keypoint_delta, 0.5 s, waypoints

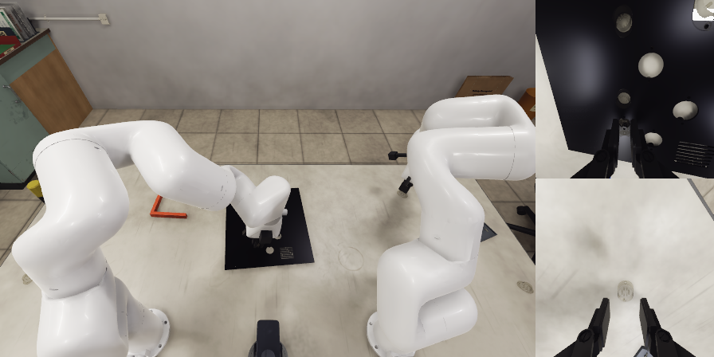R 527 740 624, 0 100 -1, 72 1 70, 39. L -28 766 404, -19 98 -3, 98 19 8, 14. Camera 806, 0 75 66, 100 0 0

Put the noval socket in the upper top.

L497503500493499502508502503
